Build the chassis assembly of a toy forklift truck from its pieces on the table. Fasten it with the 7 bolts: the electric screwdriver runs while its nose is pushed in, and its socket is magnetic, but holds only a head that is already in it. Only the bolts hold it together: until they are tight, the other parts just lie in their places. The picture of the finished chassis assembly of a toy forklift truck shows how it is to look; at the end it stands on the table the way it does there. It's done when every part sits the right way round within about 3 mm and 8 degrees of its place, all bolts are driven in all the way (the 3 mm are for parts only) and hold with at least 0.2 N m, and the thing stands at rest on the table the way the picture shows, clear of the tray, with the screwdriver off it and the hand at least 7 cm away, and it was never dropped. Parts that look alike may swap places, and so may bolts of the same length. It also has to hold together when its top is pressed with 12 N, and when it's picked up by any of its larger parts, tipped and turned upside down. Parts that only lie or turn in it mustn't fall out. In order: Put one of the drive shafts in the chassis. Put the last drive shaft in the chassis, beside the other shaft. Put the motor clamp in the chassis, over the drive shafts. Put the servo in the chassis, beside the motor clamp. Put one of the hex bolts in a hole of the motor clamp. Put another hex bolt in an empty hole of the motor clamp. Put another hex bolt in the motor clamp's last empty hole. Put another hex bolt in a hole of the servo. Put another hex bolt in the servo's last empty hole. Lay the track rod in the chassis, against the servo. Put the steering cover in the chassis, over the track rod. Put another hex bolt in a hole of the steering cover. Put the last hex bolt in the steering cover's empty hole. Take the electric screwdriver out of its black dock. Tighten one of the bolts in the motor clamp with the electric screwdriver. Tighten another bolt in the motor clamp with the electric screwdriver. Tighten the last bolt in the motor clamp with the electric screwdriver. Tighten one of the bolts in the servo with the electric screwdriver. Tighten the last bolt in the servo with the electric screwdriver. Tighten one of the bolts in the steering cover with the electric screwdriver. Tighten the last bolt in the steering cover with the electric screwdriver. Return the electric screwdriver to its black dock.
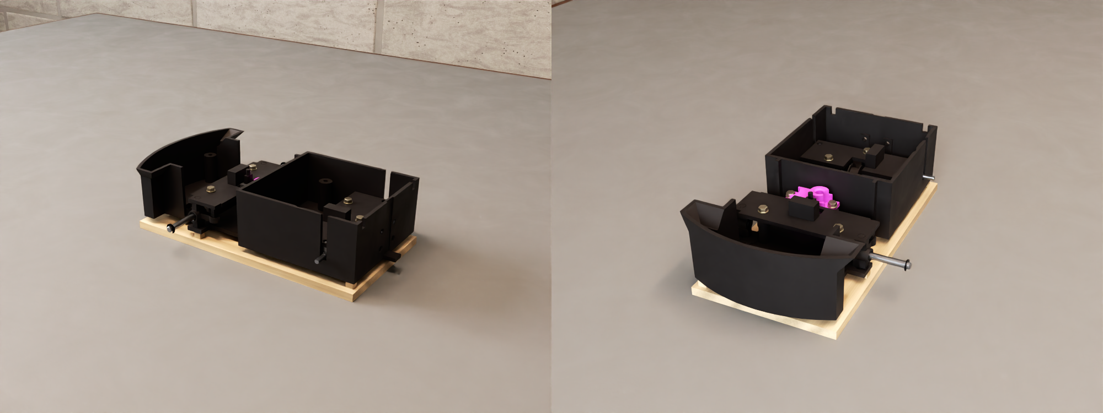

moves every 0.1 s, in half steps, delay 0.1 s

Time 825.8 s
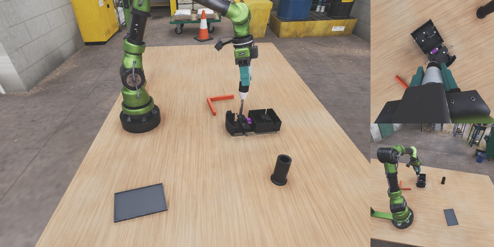C537 R552600439516598486468492406039e470519455

R500502500
hold
R498504499
R500508500
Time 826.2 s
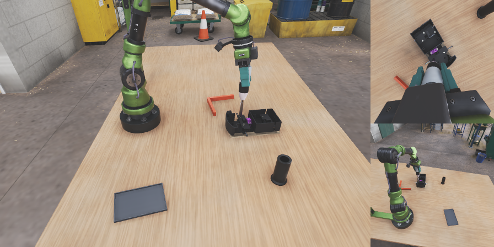C537 R552601439517598486468492406039e470519455

R500510500
R501506498
hold
R499506497
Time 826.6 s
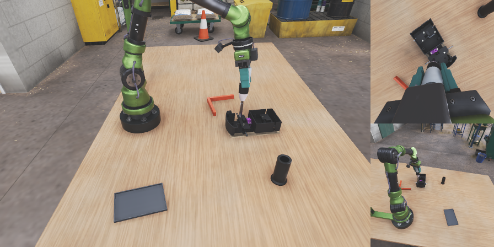C537 R552602439516598486468492406039e470519456

hold
hold
hold
hold
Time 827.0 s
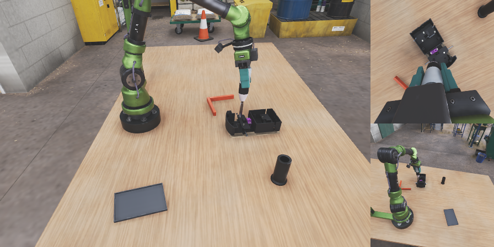C537 R552602439516598486468492406039e470519456

hold
hold
hold
hold
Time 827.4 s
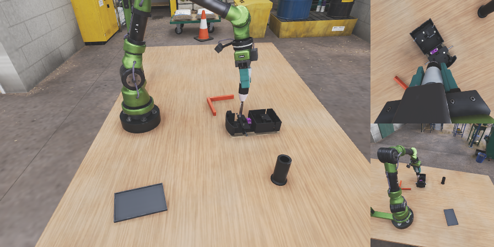C537 R552602439516598486468492406039e470519456

hold
hold
hold
hold
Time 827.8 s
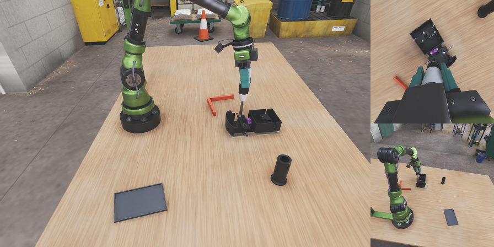C537 R552602439516598486468492406039e470519456

hold
hold
hold
hold
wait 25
